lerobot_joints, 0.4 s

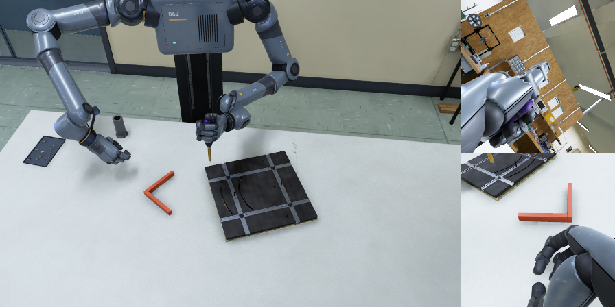R joints 39 87 -65 107 126 -50 -12, 414 -279 70, -57 34 -75, 76 56 -32, 2, tips 17 33 108, 25 60 109, 6 43 75, -13 41 66. L joints 2 30 -41 118 43 12 70, 504 -23 270, 11 -96 26, -96 -17 -21, 0, tips 69 -94 79, 25 -47 84, 6 -37 73, -13 -38 73. Torso joints 654. Base. Camera 1411 43 1087, -69 5 -73, 7 100 0
{"right_j1.pos": 39.1, "right_j2.pos": 87.4, "right_j3.pos": -65.3, "right_j4.pos": 107.4, "right_j5.pos": 125.7, "right_j6.pos": -50.0, "right_j7.pos": -11.8, "right_grip.pos": 2, "right_thumb_x.pos": 16.9, "right_thumb_y.pos": 33.3, "right_thumb_z.pos": 107.6, "right_index_x.pos": 25.1, "right_index_y.pos": 59.6, "right_index_z.pos": 109.2, "right_middle_x.pos": 5.6, "right_middle_y.pos": 43.5, "right_middle_z.pos": 74.9, "right_ring_x.pos": -13.1, "right_ring_y.pos": 40.6, "right_ring_z.pos": 66.3, "left_j1.pos": 2.4, "left_j2.pos": 30.4, "left_j3.pos": -40.6, "left_j4.pos": 118.4, "left_j5.pos": 43.1, "left_j6.pos": 11.7, "left_j7.pos": 69.9, "left_grip.pos": 0, "left_thumb_x.pos": 69.5, "left_thumb_y.pos": -93.8, "left_thumb_z.pos": 79.1, "left_index_x.pos": 24.6, "left_index_y.pos": -46.9, "left_index_z.pos": 83.8, "left_middle_x.pos": 5.6, "left_middle_y.pos": -37.0, "left_middle_z.pos": 73.4, "left_ring_x.pos": -12.8, "left_ring_y.pos": -38.3, "left_ring_z.pos": 72.6, "t1.pos": 654.2, "forward.pos": 0.0, "left.pos": 0.0, "turn_left.pos": 0.0}

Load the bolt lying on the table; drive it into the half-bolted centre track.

{"right_j1.pos": 36.8, "right_j2.pos": 89.0, "right_j3.pos": -62.1, "right_j4.pos": 105.9, "right_j5.pos": 123.9, "right_j6.pos": -58.5, "right_j7.pos": -38.3, "right_grip.pos": 2, "right_thumb_x.pos": 16.9, "right_thumb_y.pos": 32.7, "right_thumb_z.pos": 107.6, "right_index_x.pos": 25.5, "right_index_y.pos": 59.9, "right_index_z.pos": 109.3, "right_middle_x.pos": 5.6, "right_middle_y.pos": 43.5, "right_middle_z.pos": 74.4, "right_ring_x.pos": -13.3, "right_ring_y.pos": 40.6, "right_ring_z.pos": 65.8, "left_j1.pos": 1.0, "left_j2.pos": 32.4, "left_j3.pos": -39.1, "left_j4.pos": 117.9, "left_j5.pos": 43.3, "left_j6.pos": 14.0, "left_j7.pos": 70.4, "left_grip.pos": 0, "left_thumb_x.pos": 67.2, "left_thumb_y.pos": -95.3, "left_thumb_z.pos": 79.3, "left_index_x.pos": 24.7, "left_index_y.pos": -46.1, "left_index_z.pos": 81.3, "left_middle_x.pos": 5.6, "left_middle_y.pos": -38.7, "left_middle_z.pos": 69.5, "left_ring_x.pos": -12.9, "left_ring_y.pos": -39.2, "left_ring_z.pos": 69.7, "t1.pos": 653.9, "forward.pos": 0.0, "left.pos": 0.0, "turn_left.pos": 0.0}
